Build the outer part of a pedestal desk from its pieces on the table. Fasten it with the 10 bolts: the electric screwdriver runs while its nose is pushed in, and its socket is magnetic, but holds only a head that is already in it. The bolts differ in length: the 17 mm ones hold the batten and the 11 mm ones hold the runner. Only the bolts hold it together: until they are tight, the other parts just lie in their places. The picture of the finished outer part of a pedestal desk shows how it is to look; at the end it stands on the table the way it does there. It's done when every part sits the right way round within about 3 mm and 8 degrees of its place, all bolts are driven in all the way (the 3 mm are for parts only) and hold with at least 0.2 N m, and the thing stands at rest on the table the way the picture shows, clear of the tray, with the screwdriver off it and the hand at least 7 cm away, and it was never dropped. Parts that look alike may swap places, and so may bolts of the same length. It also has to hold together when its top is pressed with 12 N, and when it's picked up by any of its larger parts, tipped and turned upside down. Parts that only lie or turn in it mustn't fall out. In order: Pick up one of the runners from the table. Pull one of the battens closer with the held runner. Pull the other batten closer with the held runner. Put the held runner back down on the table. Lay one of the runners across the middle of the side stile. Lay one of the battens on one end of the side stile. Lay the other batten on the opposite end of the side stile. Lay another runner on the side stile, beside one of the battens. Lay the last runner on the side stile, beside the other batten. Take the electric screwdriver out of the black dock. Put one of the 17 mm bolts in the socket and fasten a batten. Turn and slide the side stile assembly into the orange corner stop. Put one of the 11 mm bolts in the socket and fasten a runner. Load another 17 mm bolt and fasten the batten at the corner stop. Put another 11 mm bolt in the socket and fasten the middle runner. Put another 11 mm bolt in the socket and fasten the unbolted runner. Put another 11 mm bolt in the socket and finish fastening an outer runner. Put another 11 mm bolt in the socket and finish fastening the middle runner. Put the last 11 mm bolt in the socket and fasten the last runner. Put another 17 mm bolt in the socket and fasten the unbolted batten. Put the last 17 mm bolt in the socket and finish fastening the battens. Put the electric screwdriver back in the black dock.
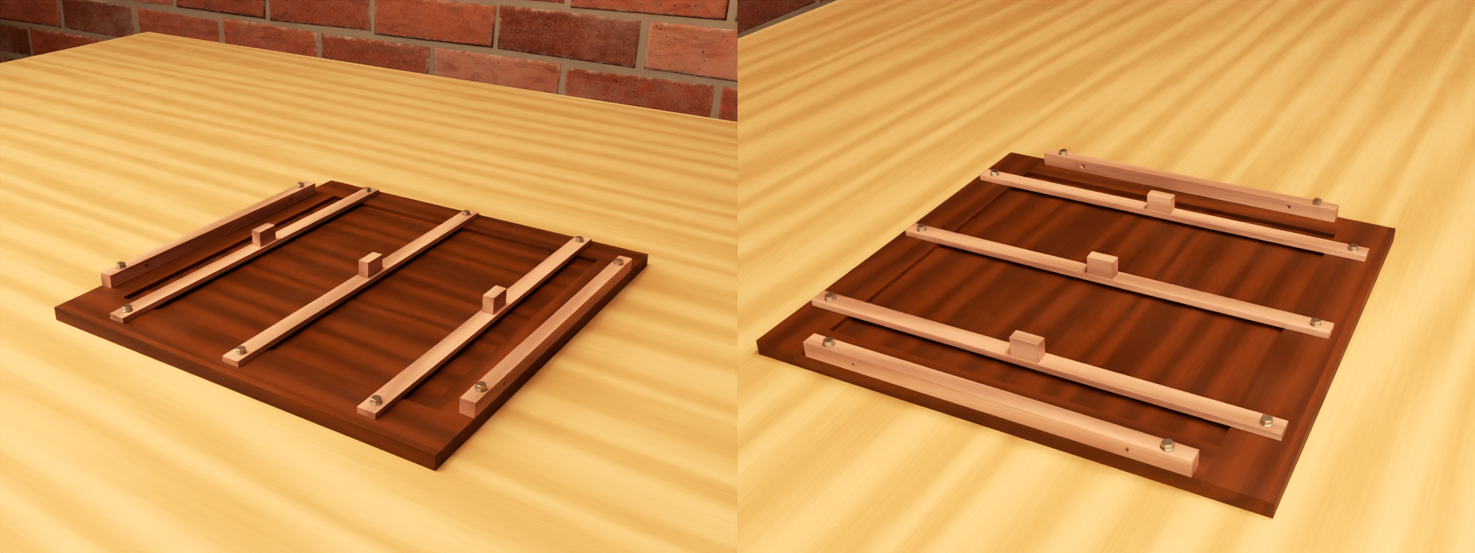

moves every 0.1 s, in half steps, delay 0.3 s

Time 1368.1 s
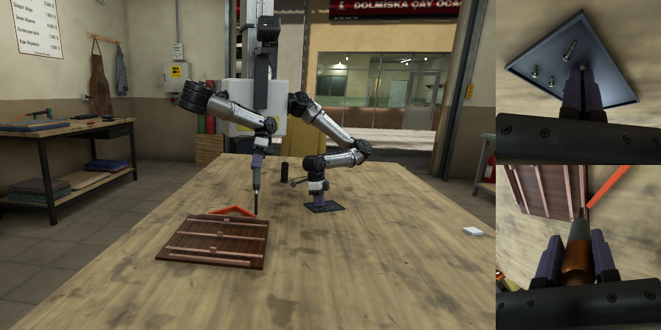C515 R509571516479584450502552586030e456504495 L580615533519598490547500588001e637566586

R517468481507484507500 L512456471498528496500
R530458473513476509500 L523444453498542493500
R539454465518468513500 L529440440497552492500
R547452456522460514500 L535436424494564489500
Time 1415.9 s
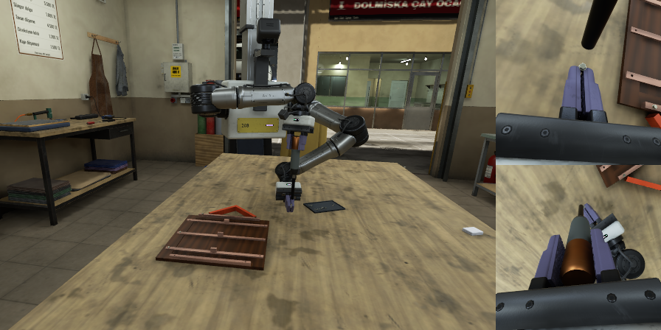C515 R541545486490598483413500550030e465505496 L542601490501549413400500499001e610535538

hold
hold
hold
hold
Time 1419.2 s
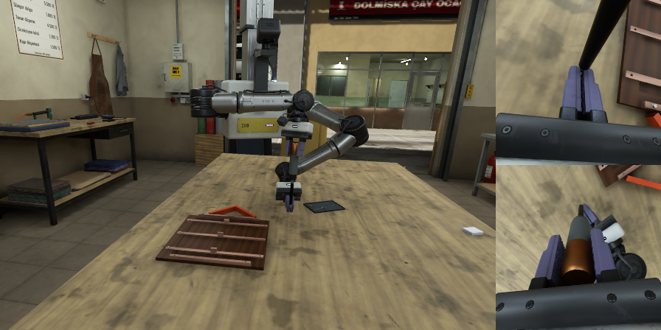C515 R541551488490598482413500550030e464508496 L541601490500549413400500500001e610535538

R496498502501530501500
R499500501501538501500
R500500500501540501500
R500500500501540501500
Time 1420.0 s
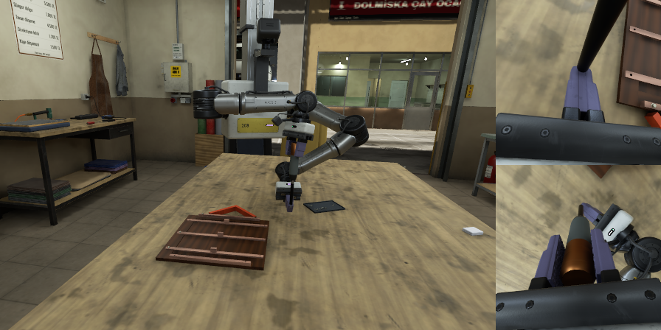C515 R541551489485598488439500579030e466510496 L541601490500549413400500500000e610534538

R499500501503540503500
R499500501503540503500
R497500503503540503500
R497500503503540503500
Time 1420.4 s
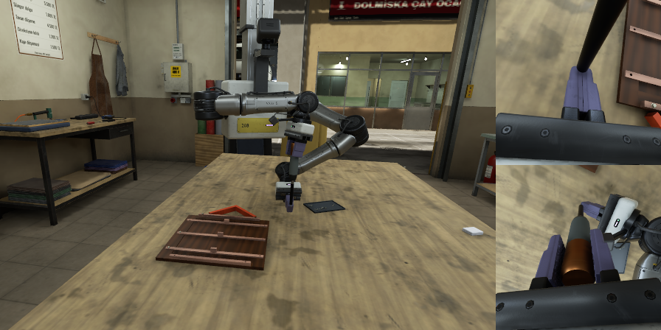C515 R541551489482598492464501593030e468511496 L541601490500549413400500500000e610535538

R497500503503540503500
R500500503503540503500
R500500503503538503500
R499500501503516503500
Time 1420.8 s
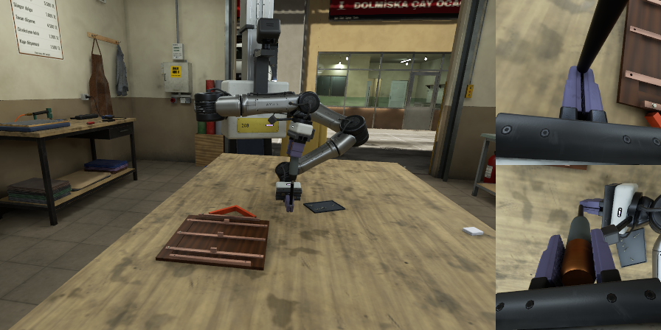C515 R540551489481598497492501600030e468512496 L541601490500549413400500500001e610535538

R499500501503492503500
R499500501503486503500
hold
hold
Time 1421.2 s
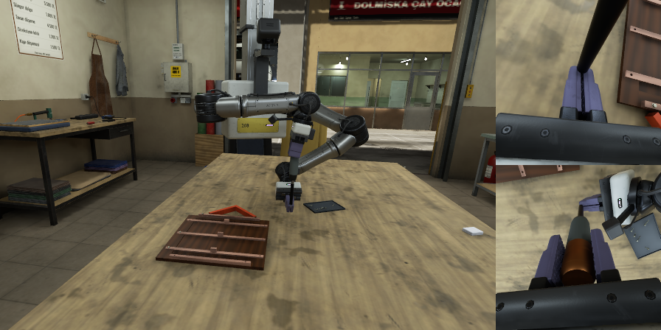C515 R540551489481598500505501600030e468512496 L541601490500549413400500500001e610535538

hold
Re513572503
hold
hold
hold
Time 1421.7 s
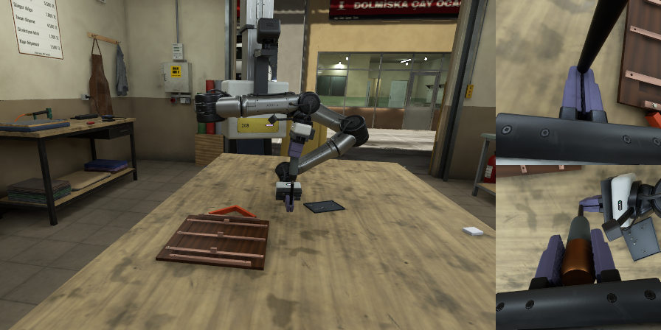C515 R540551489481598499502501600030e469517496 L541601490500549413400500500001e610535538

hold
hold
hold
hold
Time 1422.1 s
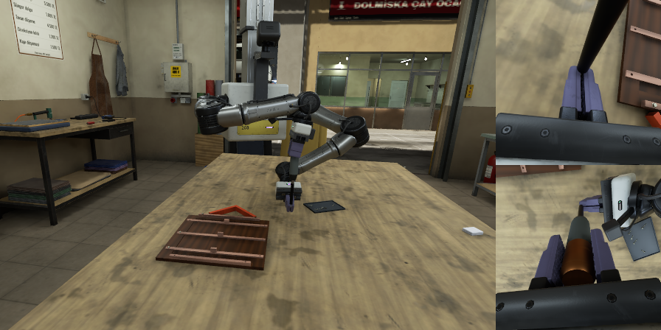C515 R541551489481598499502502600030e469521496 L541601490500549413400500500001e610535538

hold
hold
hold
hold
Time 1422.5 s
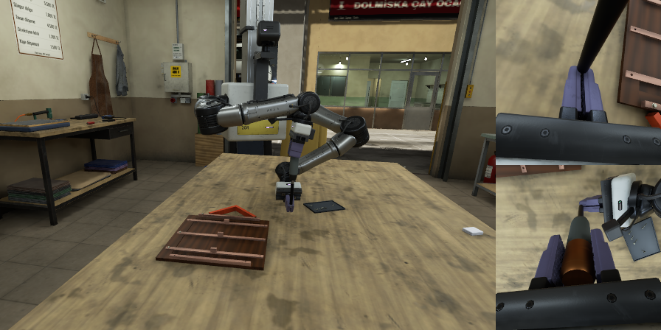C515 R541551489481598499502501600030e469521496 L541601490500549413400500500001e610535538

hold
L501500499500500500514
L501500499500500500511
hold
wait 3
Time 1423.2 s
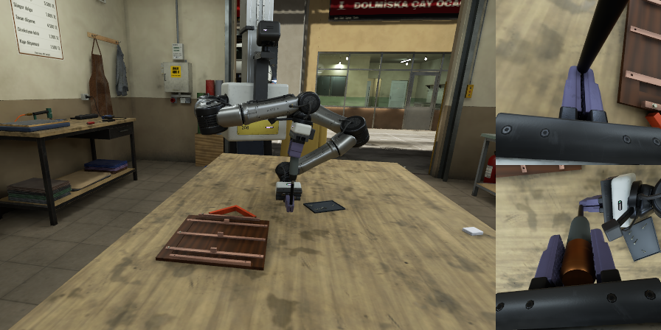C515 R540551489481598499502501600030e470521496 L542602490500549413400500500008e610535538

hold
hold
hold
hold
L499500504
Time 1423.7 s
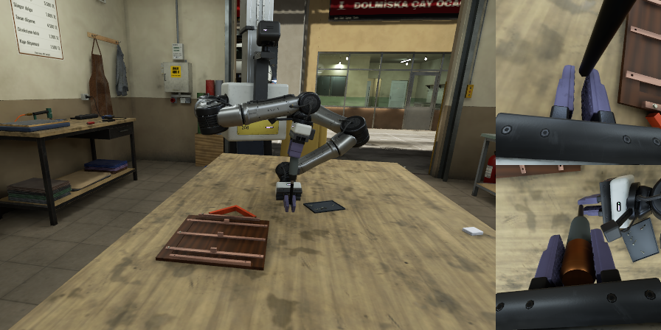C515 R540551490480598500502501600030e470521496 L542601490500549413400500500013e610535538

L500502516
R497498500 L501502517
R494496500e491488498 L502500507500498503500
R483492498e479478497 L503498503502496507500
R466490496e463470494 L506498511505492512500
R446490498e442458494 L515496519510486522500
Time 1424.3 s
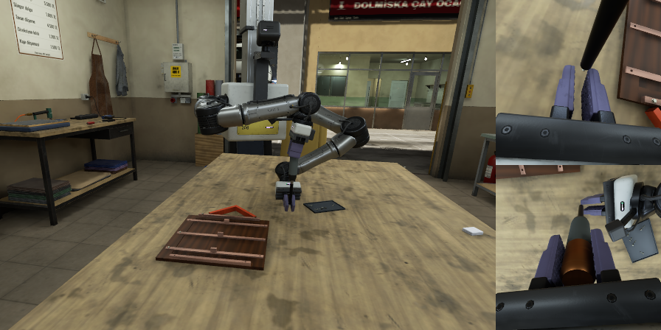C515 R540551490480598501502500600030e469521496 L542602492500549413400500500012e611536538

R428500500e422456495 L525502523515480535500
R415498502e409444500 L535494512518472546500e558512538
R406504500e406440507 L545496497523466552500
R402502499e403448513 L550490491525460557500
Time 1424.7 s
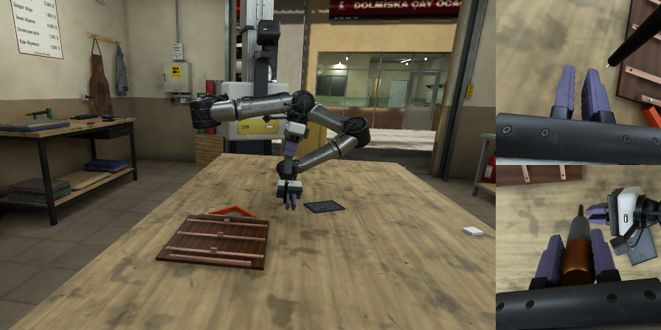C515 R532550489480598500502500600030e458513495 L544601495500553415401488492012e616536542

R399500499 L552488493526456558500
R399506499 L551498500529452558500
R402508502 L553500507529450555500
R404506500e408502528 L553502515530448551500
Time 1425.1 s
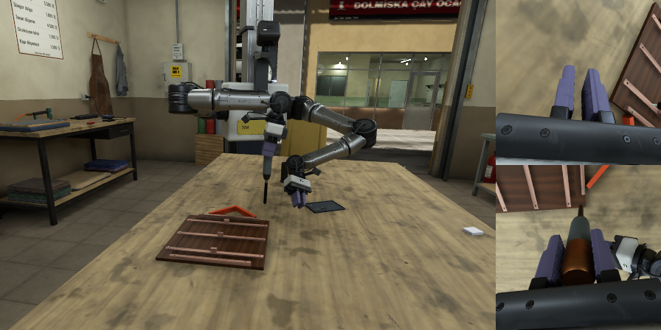C515 R512551490480598500502500600030e438504497 L553600495498566425418456464012e628539551

R402506499 L555502522530446548500
R399506496 L552502532530444545500
R399508496 L552504544529442542500e539500553
R401508498 L551510551532442539500
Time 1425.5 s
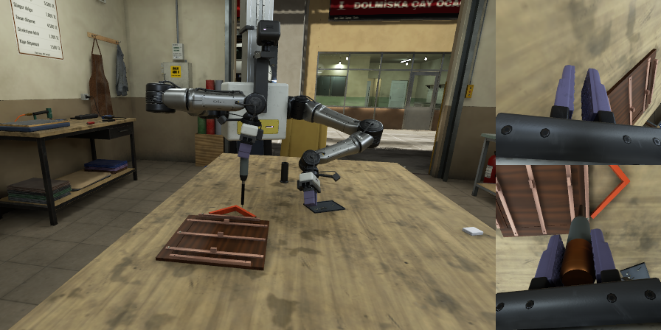C515 R492553490480598500502500600030e418506503 L564600497495579439458443430012e638540561

R401506498 L554512556532440536500
R403506497 L555514562533436532500
R409510497e431508554 L554514569533436529500
R422512498 L550516573533438526500
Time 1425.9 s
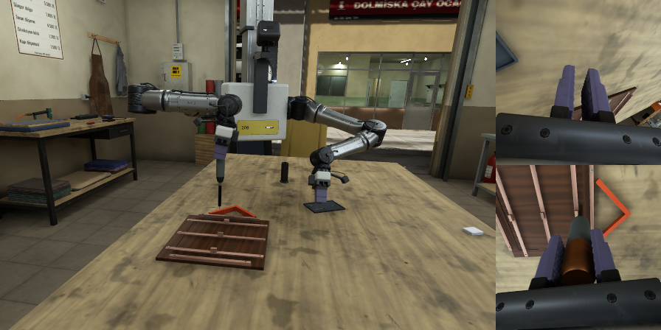C515 R471555490480598500502500600030e400509513 L575601506491589455508456411012e646541573

R438514498 L546518575531440522500
R457516500 L537524570528448517500
R473512500 L530522556522458511500
R487508499 L521520540516472509500
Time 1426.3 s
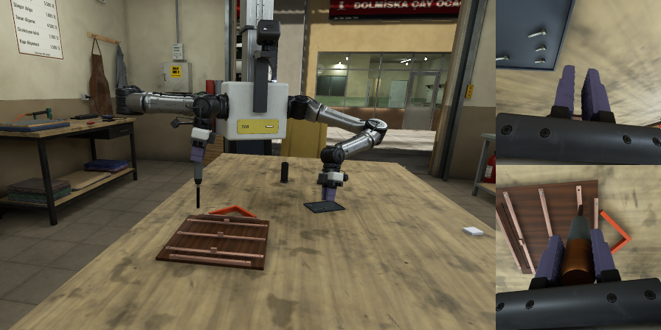C515 R453557489480598501502500600030e387511523 L586604521489595472554482418012e652541587

L513514522509482505500
L508510509504492501500
hold
L500502500500500500500
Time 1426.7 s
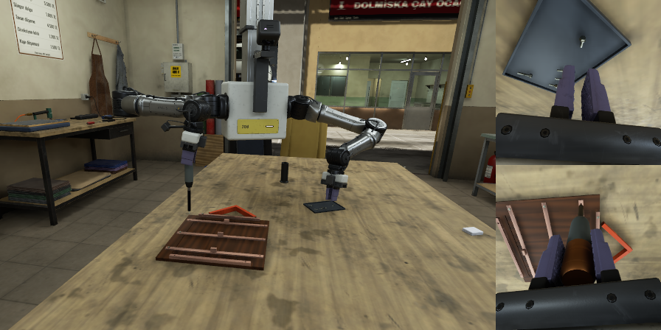C515 R448560489480598501502500600030e385512525 L591608532487598483576499435012e654541594

hold
hold
hold
hold
hold
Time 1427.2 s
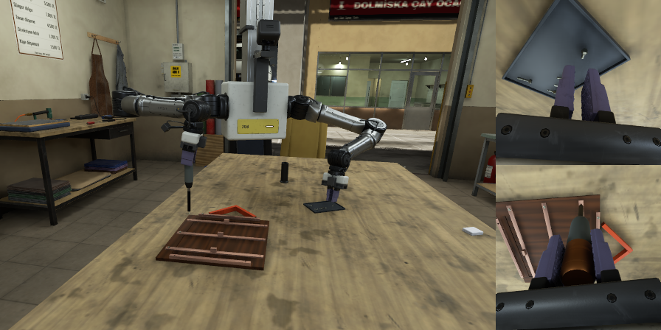C515 R448560489480598501502500600030e385512525 L592609532487598483577499436012e654541594

hold
hold
hold
hold
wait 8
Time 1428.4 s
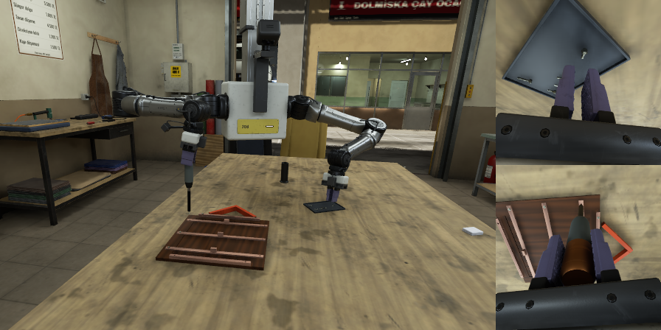C515 R448560489480598501502500600030e385512525 L592609532487598483577499436012e654541594

hold
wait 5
R500502500
R497504500
R497508500
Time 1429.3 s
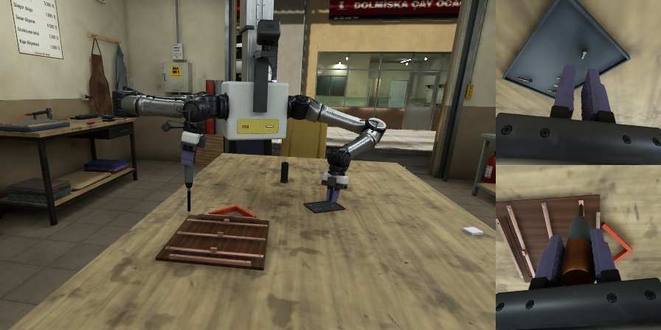C515 R448560489480598501502500600030e385512525 L592609532487598483577499436012e654541594

R497508500
R497510500
R497508500
R499510499
